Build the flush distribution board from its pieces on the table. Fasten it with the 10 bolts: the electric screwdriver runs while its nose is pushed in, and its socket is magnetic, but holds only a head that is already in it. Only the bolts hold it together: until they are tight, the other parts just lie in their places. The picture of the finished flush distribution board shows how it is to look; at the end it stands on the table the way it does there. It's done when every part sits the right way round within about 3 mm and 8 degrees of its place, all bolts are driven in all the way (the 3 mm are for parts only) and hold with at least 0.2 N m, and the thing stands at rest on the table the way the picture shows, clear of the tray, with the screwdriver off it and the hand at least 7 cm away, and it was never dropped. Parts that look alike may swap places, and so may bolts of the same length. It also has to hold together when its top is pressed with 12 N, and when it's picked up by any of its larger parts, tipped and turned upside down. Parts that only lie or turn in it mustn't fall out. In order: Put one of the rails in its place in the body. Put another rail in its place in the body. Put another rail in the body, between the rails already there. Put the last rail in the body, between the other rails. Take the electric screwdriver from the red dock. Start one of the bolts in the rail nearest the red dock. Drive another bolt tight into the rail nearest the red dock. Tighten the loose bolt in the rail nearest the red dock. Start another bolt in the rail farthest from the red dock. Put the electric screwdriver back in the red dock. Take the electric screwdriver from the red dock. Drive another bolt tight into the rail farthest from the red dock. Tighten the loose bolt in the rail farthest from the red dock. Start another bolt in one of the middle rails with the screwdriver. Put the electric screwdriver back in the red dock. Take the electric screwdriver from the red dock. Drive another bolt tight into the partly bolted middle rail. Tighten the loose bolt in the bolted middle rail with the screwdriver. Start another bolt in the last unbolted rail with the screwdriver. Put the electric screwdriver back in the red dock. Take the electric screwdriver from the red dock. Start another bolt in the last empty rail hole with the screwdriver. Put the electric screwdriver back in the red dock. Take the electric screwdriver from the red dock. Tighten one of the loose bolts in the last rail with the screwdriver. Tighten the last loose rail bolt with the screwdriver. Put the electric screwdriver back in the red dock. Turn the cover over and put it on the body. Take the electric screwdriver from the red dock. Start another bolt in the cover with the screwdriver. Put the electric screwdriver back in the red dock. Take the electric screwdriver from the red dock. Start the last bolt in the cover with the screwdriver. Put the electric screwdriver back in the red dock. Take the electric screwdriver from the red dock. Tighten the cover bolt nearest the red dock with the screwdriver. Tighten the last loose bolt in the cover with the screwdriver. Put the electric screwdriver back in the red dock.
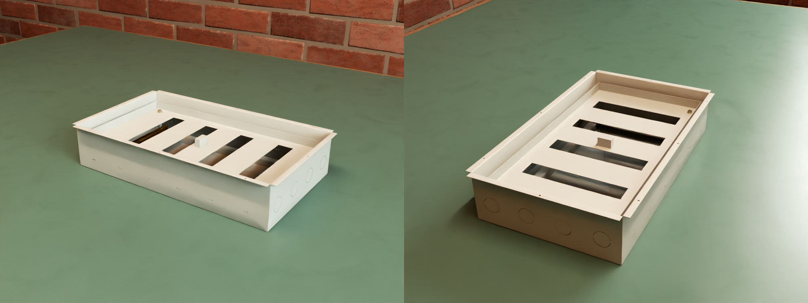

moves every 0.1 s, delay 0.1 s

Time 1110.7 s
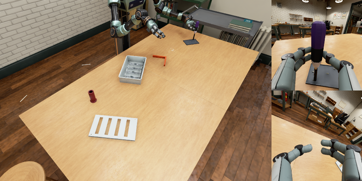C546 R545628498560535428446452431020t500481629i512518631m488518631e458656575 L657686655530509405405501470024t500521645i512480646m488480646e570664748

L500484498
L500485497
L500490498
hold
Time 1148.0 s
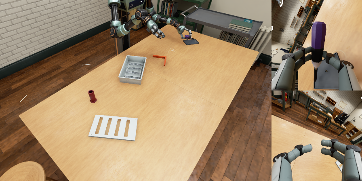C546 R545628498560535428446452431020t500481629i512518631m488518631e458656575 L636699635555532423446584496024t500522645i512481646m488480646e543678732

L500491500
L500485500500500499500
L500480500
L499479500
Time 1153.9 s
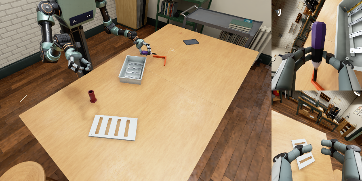C546 R433628410560535428446452431020t500481629i512518631m488518631e346656487 L524688547556531423446584495024t500522645i512481646m488480646e432678645

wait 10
Li500519492
hold
hold
Li500518493m500516495
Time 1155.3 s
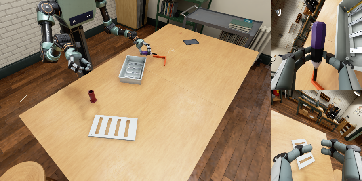C546 R433628410560535428446452431020t500481629i512518631m488518631e346656487 L524688547556531423446584495024t500522645i512481646m488480646e432678645

hold
hold
hold
Lm500516494
hold
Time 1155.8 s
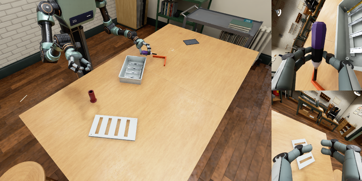C546 R433628410560535428446452431020t500481629i512518631m488518631e346656487 L524688547556531423446584495024t500522645i512481646m488480646e432678645

hold
hold
hold
hold
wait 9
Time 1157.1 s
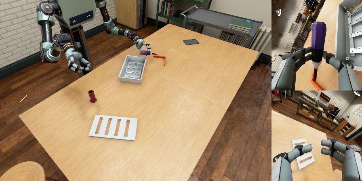C546 R433628410560535428446452431020t500481629i512518631m488518631e346656487 L524688547556531423446584495024t500522645i512481646m488480646e432678645

hold
hold
hold
hold
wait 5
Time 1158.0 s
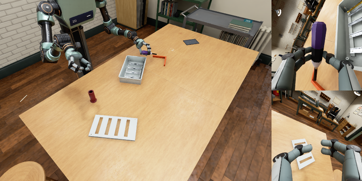C546 R433628410560535428446452431020t500481629i512518631m488518631e346656487 L524688547556531423446584495024t500522645i512481646m488480646e432678645

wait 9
L500495498499501502500
L500491494497502504500
L501486488494505508500
L501481482492507512500
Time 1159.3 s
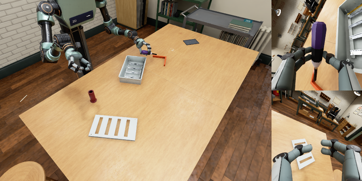C546 R433628410560535428446452431020t500481629i512518631m488518631e346656487 L524687546554532422443582494024t500522645i512481646m488480646e433677644

L500477477491509515500
L497476474490510517500
L494476472490511518500
L492478472490512519500
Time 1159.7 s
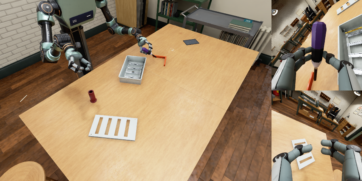C546 R433628410560535428446452431020t500481629i512518631m488518631e346656487 L523678535536530412426567493024t500522645i512481646m488480646e443675639

L490480473491513519500
L488482474492514518500
L486485476493514518500
L485487478494514519500
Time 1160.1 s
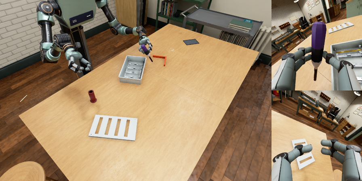C546 R433628410560535428446452431020t500481629i512518631m488518631e345656487 L519670522510525404409542501024t500522645i512481646m488480646e452672628

L485490482495514519500
L486494485495513518500
L487502489496512516500
L488509492497510514500
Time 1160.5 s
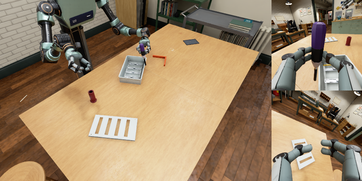C546 R433628410560535428446452431020t500481629i512518631m488518631e345656487 L512666513484516403403516519024t500522645i512481646m488480646e458667619

L492517496499507510500
L495524498500505506500
L497525500500502503500
L498522501
